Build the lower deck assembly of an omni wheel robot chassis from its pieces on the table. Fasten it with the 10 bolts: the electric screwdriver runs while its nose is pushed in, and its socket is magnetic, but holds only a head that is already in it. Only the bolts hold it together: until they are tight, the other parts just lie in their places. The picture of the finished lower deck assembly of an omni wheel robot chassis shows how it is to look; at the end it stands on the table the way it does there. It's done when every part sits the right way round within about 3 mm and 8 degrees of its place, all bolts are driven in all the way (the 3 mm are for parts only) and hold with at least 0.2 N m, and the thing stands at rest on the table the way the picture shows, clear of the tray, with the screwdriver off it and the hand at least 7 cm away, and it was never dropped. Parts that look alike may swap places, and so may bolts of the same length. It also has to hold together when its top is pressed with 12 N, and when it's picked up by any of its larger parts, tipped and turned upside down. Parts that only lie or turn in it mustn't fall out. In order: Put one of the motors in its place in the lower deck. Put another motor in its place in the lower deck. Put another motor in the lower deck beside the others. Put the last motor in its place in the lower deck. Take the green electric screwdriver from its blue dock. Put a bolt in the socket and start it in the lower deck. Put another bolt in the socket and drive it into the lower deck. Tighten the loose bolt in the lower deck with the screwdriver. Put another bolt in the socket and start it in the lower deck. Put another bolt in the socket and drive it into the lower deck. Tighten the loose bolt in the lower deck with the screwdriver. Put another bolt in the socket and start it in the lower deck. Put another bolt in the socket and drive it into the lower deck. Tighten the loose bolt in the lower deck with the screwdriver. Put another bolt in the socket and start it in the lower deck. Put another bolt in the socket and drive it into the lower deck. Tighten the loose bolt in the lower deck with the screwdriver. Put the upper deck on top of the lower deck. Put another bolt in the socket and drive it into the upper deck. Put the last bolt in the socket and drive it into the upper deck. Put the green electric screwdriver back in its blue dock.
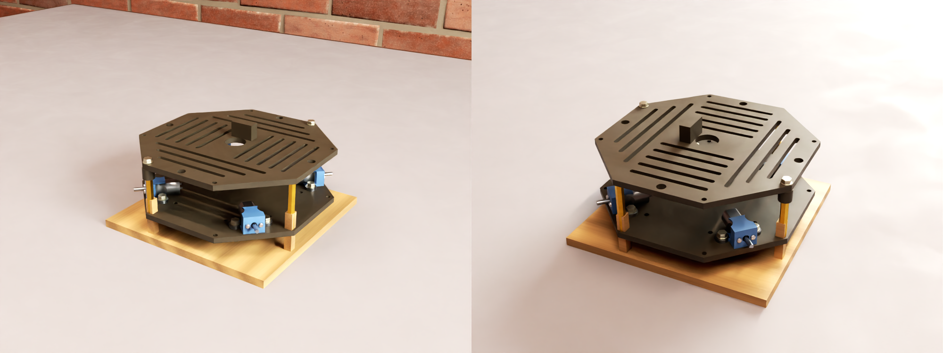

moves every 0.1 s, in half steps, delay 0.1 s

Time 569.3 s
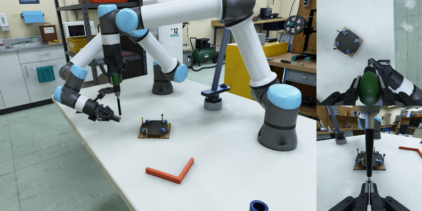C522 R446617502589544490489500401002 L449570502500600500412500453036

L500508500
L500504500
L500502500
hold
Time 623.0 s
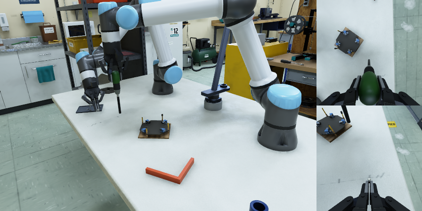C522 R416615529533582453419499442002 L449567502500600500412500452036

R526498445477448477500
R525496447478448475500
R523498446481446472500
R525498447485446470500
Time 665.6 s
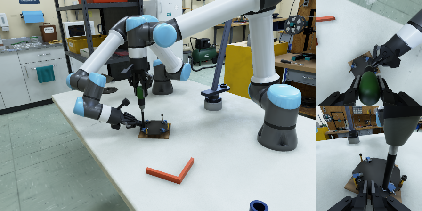C522 R474623498586545524524505403006 L477582491500600500418500557036

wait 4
L500500500
hold
L500502500
L500502500
hold
hold
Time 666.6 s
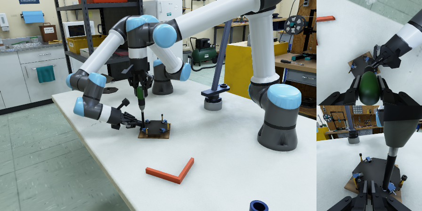C522 R474623498586545523524505403006 L477583491500600500418500557036

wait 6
L500504500
L500510500
L500512500
hold
hold
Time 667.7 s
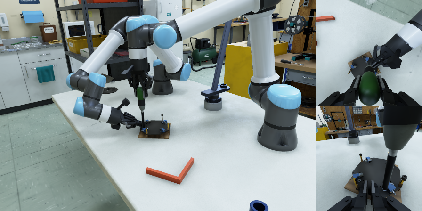C522 R474623498586545523524505403006 L477583491500600500418500557036

hold
hold
hold
hold
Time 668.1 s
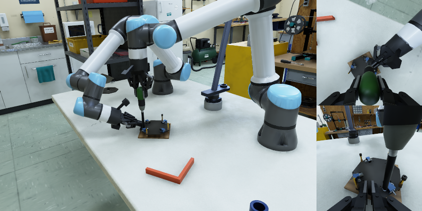C522 R474623498586545523524505403006 L477583491500600500418500557036

hold
hold
hold
L500502500
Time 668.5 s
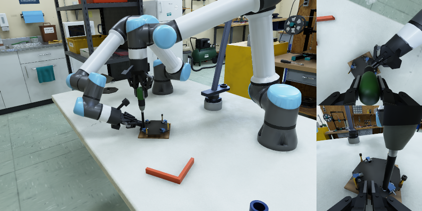C522 R474623498586545523524505403006 L477583491500600500418500557036

L500498500
hold
hold
hold
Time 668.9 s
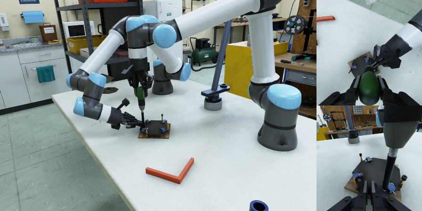C522 R474623498586545523524505403006 L477583491500600500418500557036

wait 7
L500500500
L501494498
L501488498
hold
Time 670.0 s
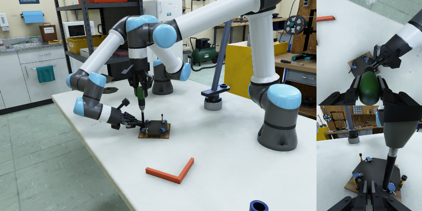C522 R474623498586545523524505403006 L477583491499600500418499557036

hold
hold
hold
hold
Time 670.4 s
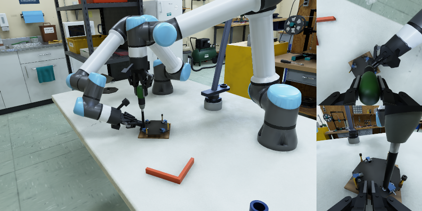C522 R474623498586545523524505403006 L477582490500600500418500557036

hold
hold
hold
hold
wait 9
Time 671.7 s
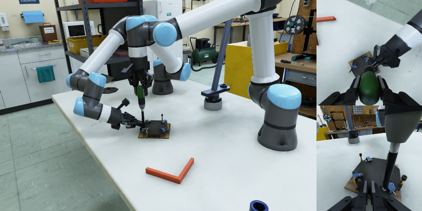C522 R474623498586545523524505403006 L477582490500600500418500557036

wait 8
R500506500 L500494500
R500494500 L500482500
R494478498 L500462500
R479464495 L500440500
R460460494500502503500 L499430502500498500500
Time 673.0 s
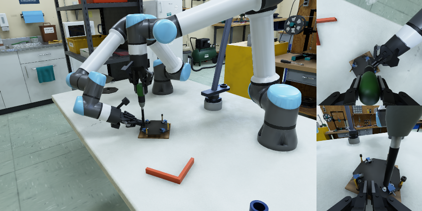C522 R473619498586546524524505403006 L477576490500600500418500557036

R447468502499508504500 L493442503501492498500
R440476517499516512500 L485458507501482498500
R439490538498528523500 L470478511500464500500
R438498557500538532500 L460492516500450500500
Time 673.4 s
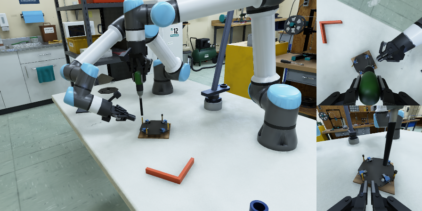C522 R461613500584552515514506401006 L475564492500600501412499548036

R439502567502544536500 L455498520500444500500
R436504570503548538500 L452496520500442500500
R436504570505548538500 L452494520500440500500
R434504574510548538500 L452496520500438500500
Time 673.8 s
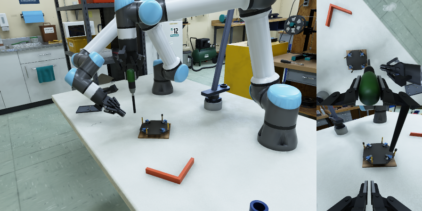C522 R447614515569572490479507403006 L465564496500600500400500506036

R434504574514546539500 L452496520499440502500
R437506573518546537500 L453498518499444502500
R436504575519546535500 L460502516502454501500
R433504575522546535500 L466508513502466501500
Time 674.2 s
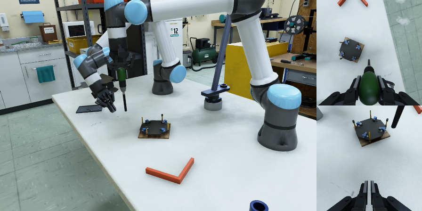C522 R433615531541589479444507417006 L454563500500600499407500463036

R433502575524546532500 L473516511
R435502576527546528500 L483518507499496502500
R435502576531546526500 L492512504
R435502576533544523500
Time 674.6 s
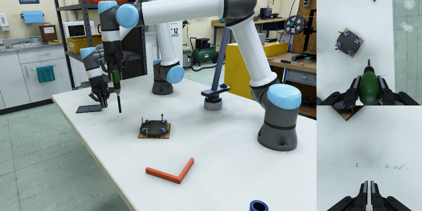C522 R418615548514598487418504443006 L449567502500600499412500452036

R435502576534544521500
R434502578536544518500
R435504576539544515500
R437504576538544512500
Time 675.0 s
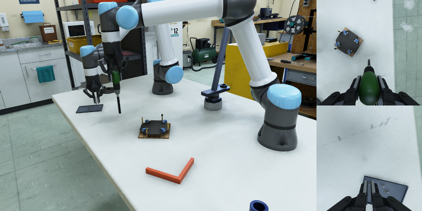C522 R403616565500600509403502475006 L449567502499600499412499452036

R441500571538542509500
R451502561534536504500
R465510544525524503500
R476520527516516501500
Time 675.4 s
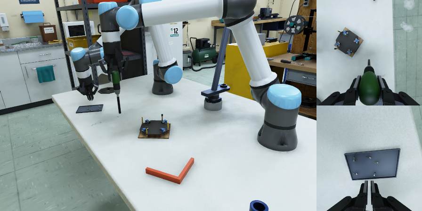C522 R392616579501594533400500505006 L449567502499600499412499452036

R489528512
R497528505504502501500
hold
R500504500
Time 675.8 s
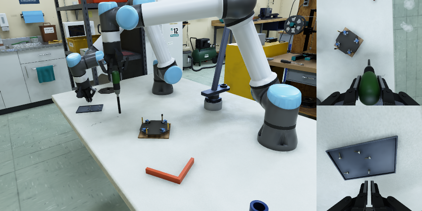C522 R390622582503592538400499510006 L449567502499600499412499452036

hold
hold
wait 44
R501502498
R501508498500502500500
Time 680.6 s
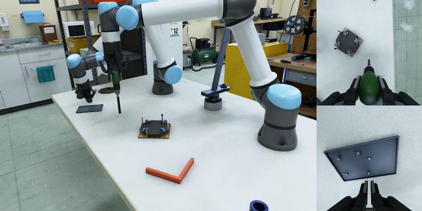C522 R389622582503592538400499510006 L449567502499600499412499452036

R500510500500504500500
R500510500
R500510500500502500500
R501510498500504500500
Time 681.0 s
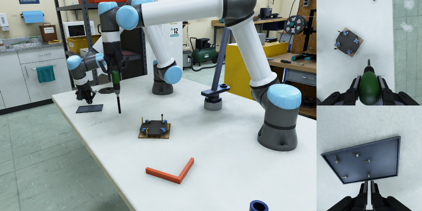C522 R390624582504592538401499512006 L449567502499600499412499453036

R501510498500504500500
R500510500500504500500
R500510500
R500510500
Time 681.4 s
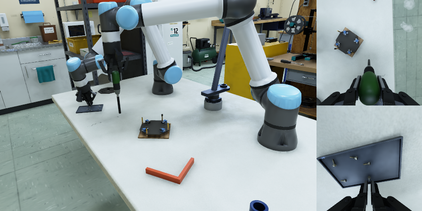C522 R390626582505592538401499515006 L449567502499600499412499452036

R500508500
R500506500
R500504500
R500500500
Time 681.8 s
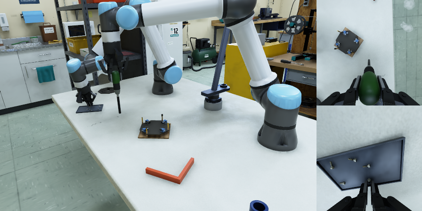C522 R390627582505592538401499515006 L449567502499600499412499453036

hold
hold
hold
hold
hold
hold
hold
R500500500500500500494
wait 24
R500490500
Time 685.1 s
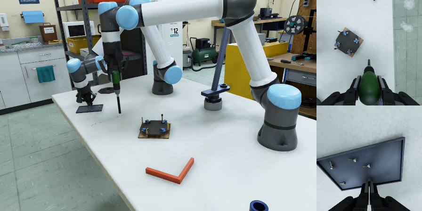C522 R390627582505592538401499515002 L449567502499600499412499453036

R500474500
R504454491
R509440480498498499500
R517452465490488500500
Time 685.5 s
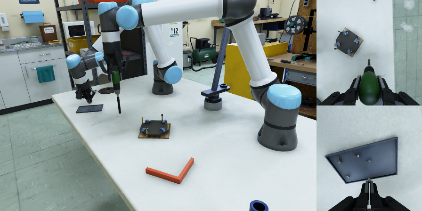C522 R391618580504593537401499514002 L449567502500600500412499452036

R521476452480476501500
R525492439470466498500
R530498428461458497500
R535500422457452495500
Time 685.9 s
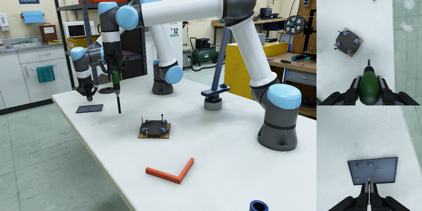C522 R396615567498598518401500490002 L449567502500600500412499452036

R537502419457452492500
R536502420458452488500
R536500420458452483500
R538498421459452479500
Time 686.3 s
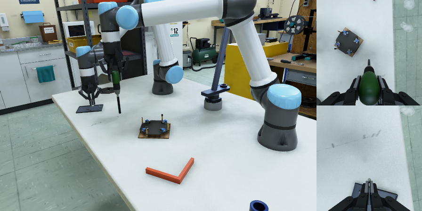C522 R405615547508599485413500450002 L449567502499600499412499453036

R539498420461452475500
R539498423465452470500
R539498423468452468500
R538498424470452467500
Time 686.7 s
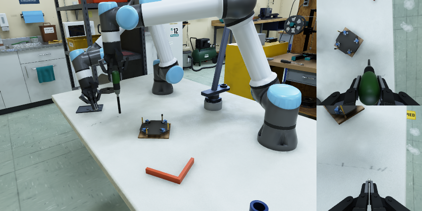C522 R413615532533590471434500425002 L449567502499600499412499453036

R537500426474452465500
R537500426479452461500
R537498426483452459500
R536498430484456460500
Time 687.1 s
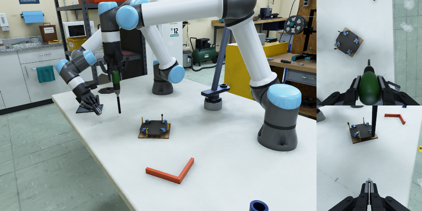C522 R421614515566572476466500406002 L449567502499600499412499452036

R531500438489460463500
R525506454493470471500
R517512473498482482500
R520512485500492490500
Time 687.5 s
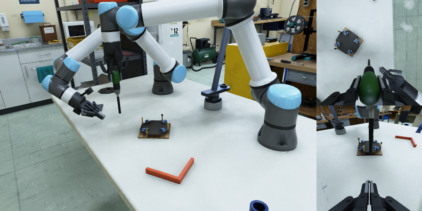C522 R427615505582556490488500401002 L449567502499600499412499453036

R535510492 L500498500
R556506493
R573502493
R568498494
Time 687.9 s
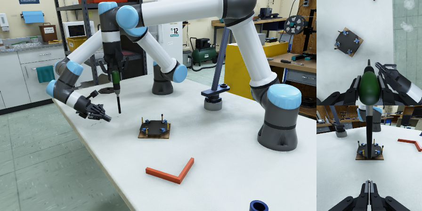C522 R439617503584554491489500401002 L449567502500600500412499452036

R548498494
R526500498
hold
hold
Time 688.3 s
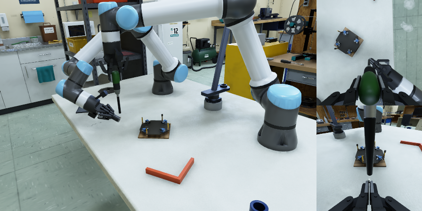C522 R446617503583554491489500401002 L449567502499600500412499453036

hold
hold
hold
R501500498
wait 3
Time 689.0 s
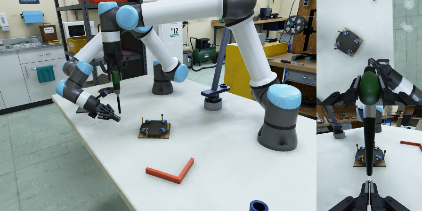C522 R446617503583554491489500401002 L449567502499600499412499453036

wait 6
L500504500
L499512502
L499516502
L500514503
L502512501
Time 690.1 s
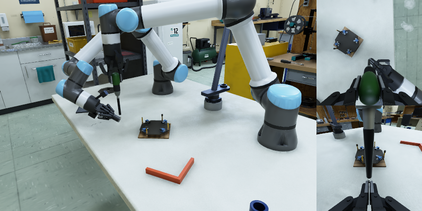C522 R446617503583554491489500401002 L449570502500600499412499452036

R499498502 L500510500
hold
L500502500
L500502500
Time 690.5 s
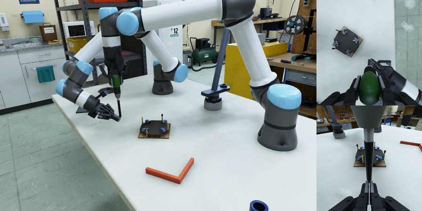C522 R445616503583554491489500401002 L449572503499600499412499452036

L500502500
L500500500500516500500
L500498500500534500500
L500498500500544500500
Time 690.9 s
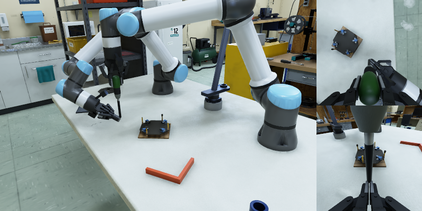C522 R446616503583554491489500401002 L449573503499600500408499460036

L500498500500546500500
L500498500500544500500
L500498500500544500500
L500498500500546500500
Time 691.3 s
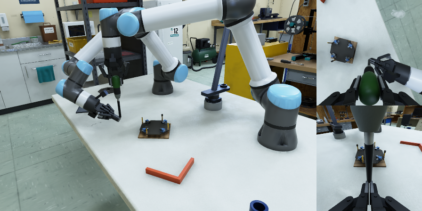C522 R445616503583554491489500401001 L449573503499600500400499494036

L500498500500546500500
L500498500500544500500
L500500500500544500500
L501500498500544500500
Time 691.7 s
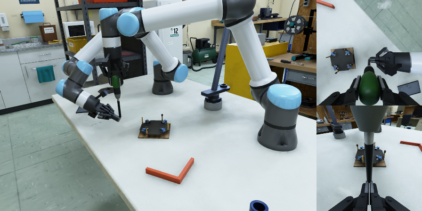C522 R445616503583554491489500401002 L449573503499600500404499528036

L501498498500546500500
L500498500498544499500
L500500500498544499500
L500500500500546500500
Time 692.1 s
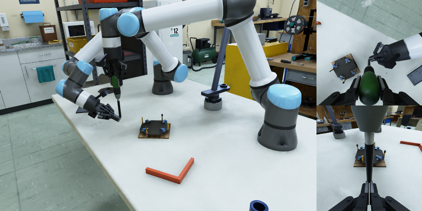C522 R446616503583554491489500401002 L449573502499600500419499559036

L500500500500546500500
L500500500498544499500
L500500500500542500500
L500500500500528500500
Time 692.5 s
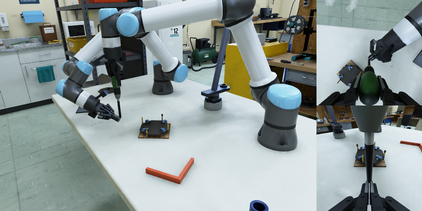C522 R446617503583555491489500401002 L449573502500600500445499583036

L502502501500510500500
hold
L500500500
hold
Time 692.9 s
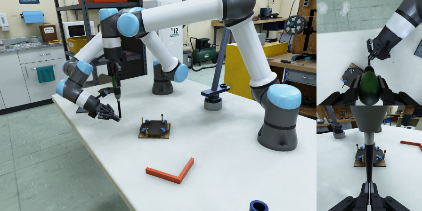C522 R446617503583555491489500401002 L449573502499600500452499588036

hold
hold
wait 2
L500502500500496500500
L500502500500492500500
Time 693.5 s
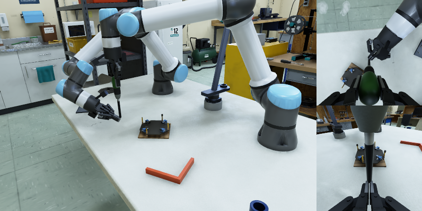C522 R446617503583555491489500401002 L449573502500600500450499587036

L500502500500492500500
L500502500500494500500
L500502500500500500500
L500502500500504500500
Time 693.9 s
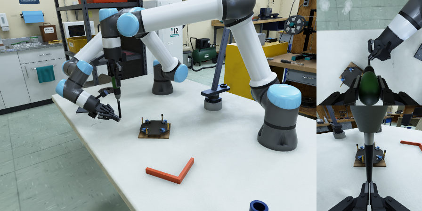C522 R446617503583555491489500401002 L449573502500600500448499585036

L500502500500504500500
hold
hold
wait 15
R500498500498500499514
